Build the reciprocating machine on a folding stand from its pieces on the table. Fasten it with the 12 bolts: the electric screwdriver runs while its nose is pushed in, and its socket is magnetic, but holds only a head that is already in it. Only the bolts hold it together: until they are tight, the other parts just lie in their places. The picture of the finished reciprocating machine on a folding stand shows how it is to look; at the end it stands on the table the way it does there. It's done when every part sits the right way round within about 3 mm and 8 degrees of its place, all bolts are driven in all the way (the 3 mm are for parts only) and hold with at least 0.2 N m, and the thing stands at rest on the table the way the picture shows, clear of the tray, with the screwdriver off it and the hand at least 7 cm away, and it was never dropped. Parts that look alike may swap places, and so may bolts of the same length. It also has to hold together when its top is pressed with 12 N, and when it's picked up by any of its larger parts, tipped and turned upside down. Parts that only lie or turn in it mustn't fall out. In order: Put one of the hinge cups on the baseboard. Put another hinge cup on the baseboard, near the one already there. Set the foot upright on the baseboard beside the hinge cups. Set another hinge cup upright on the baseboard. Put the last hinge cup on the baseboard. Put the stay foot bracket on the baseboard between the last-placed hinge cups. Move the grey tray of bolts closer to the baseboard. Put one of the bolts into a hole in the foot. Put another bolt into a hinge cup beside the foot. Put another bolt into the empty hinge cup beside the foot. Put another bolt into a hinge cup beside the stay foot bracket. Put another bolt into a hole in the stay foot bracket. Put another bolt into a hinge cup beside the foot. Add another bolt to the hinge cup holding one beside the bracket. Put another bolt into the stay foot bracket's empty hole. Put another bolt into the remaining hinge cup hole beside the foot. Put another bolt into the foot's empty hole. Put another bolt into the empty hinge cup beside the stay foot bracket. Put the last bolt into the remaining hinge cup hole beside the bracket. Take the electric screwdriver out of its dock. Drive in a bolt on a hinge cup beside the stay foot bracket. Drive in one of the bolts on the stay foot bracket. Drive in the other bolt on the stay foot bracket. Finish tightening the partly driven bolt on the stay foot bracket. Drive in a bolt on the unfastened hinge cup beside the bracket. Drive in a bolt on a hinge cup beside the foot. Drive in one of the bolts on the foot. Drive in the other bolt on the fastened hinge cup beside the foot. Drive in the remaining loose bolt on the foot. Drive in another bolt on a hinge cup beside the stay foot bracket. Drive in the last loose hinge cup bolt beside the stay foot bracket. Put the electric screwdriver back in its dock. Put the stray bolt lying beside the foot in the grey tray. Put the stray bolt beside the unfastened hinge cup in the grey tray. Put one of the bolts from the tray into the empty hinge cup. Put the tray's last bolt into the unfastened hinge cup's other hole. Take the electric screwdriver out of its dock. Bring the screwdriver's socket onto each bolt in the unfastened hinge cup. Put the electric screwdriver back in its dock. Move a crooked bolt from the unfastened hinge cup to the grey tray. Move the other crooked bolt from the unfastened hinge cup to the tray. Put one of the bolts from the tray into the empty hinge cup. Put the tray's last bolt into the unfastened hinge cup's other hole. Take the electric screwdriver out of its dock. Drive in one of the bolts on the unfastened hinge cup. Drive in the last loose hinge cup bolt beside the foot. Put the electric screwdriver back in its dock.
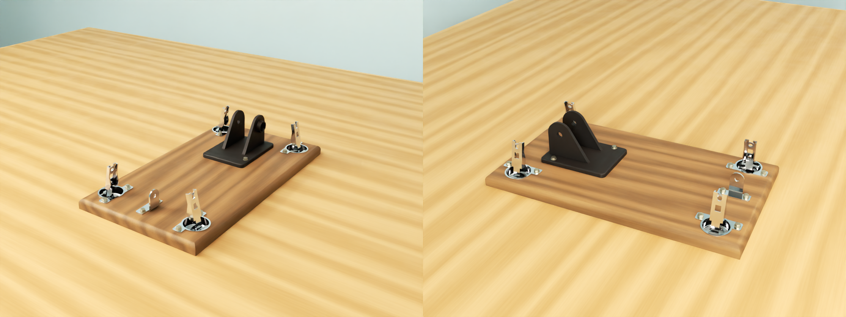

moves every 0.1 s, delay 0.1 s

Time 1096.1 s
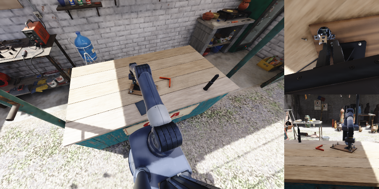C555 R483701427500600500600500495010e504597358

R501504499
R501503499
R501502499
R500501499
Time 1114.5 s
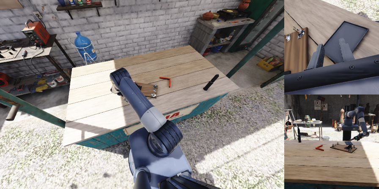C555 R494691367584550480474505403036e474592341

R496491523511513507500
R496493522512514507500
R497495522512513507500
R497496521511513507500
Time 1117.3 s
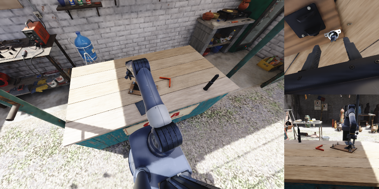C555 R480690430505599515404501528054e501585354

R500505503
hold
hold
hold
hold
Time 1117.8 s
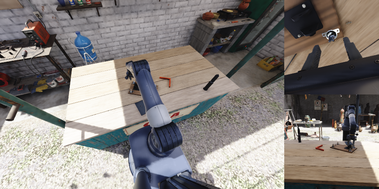C555 R479692432505599516404500528054e501588355

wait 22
R501500500500500500494
R501506500
R500513500
R501515500500500500494
R501514500
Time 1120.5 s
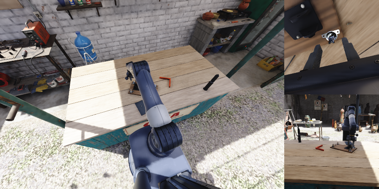C555 R479695432505599516404501529048e501590355

R501511500501500500494
R501511500
R501508501500500501494
R501507501
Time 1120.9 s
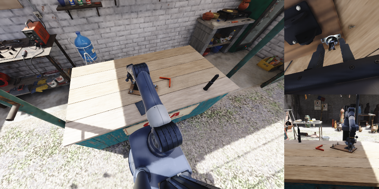C555 R480701432505599516404501529036e500595356

R501504500500500500496
R501502500
hold
R501500499
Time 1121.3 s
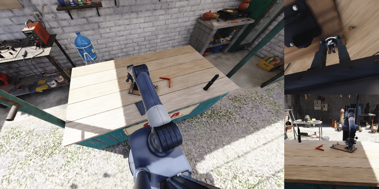C555 R480703433505599516404500529026e501597357

R501499499500500500494
hold
R500499499501500500494
hold
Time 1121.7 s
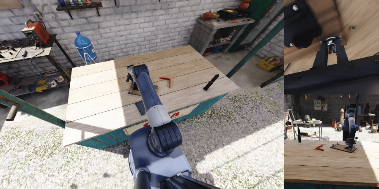C555 R480703433505599516404500529020e501597357

R501499499500500500495
R501499500
hold
hold
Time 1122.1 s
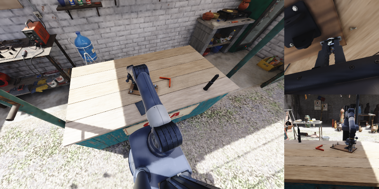C555 R480703433505599516404500529014e501597357

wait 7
R501499499500495500500
R501499499500491500500
R501499499500494500500
hold
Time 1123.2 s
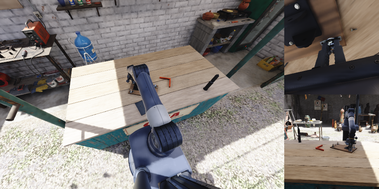C555 R480703432504599517402500522014e501597357

hold
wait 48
R501499499500500500515
R501499499500500500510
hold
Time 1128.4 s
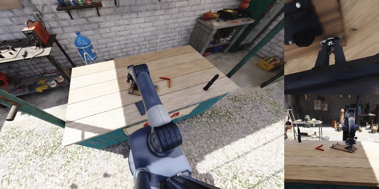C555 R480703432504599516402500520018e501596357

hold
hold
R500498500
R500496499
R500493499
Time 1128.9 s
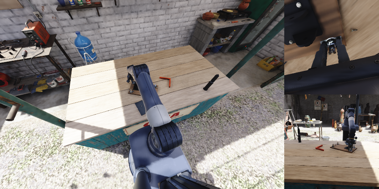C555 R480703433504599516402500521024e501596357

R500491499
R501490498
R501488497
R500484497
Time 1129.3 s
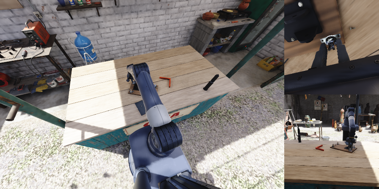C555 R480700432504599516402500520024e501594356

R500482497500499500500
R498480498500497500500
R496479498500494500500
R495485498501489500500
